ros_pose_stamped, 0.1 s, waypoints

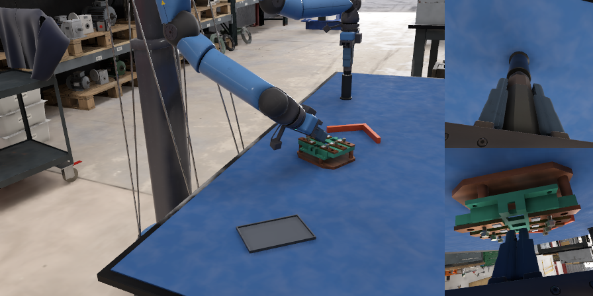R 486 -66 74, 34 71 -62, -90 43 0, 4. L 393 542 147, 0 -1 -100, -2 100 -1, 31. Base. Camera 852 -1228 559, -47 79 -39, 87 49 -6
right_pose: {position: {x: 0.4856, y: -0.0656, z: 0.0743}, orientation: {x: -0.480, y: 0.761, z: 0.231, w: 0.371}}
right_gripper: {position: 0.0039}
left_pose: {position: {x: 0.3933, y: 0.5423, z: 0.1474}, orientation: {x: 0.012, y: -1.000, z: 0.004, w: 0.000}}
left_gripper: {position: 0.0309}
base: {forward: 0.0000, left: 0.0000, turn_left: 0.000}

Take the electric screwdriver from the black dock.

right_pose: {position: {x: 0.4863, y: -0.0628, z: 0.0683}, orientation: {x: -0.480, y: 0.760, z: 0.232, w: 0.371}}
right_gripper: {position: 0.0070}
left_pose: {position: {x: 0.3933, y: 0.5423, z: 0.1674}, orientation: {x: 0.012, y: -1.000, z: -0.001, w: -0.001}}
left_gripper: {position: 0.0004}
base: {forward: 0.0001, left: -0.0005, turn_left: 0.000}
